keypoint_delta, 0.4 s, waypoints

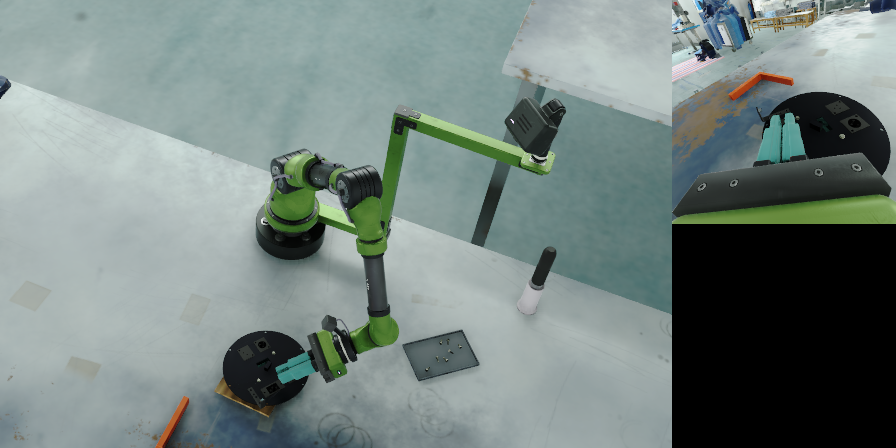R 27 1554 948, -89 35 -29, -31 0 95, 6. Camera 2383, 6 75 66, 100 -9 0

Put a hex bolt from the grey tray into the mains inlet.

R500512500498500505501500496
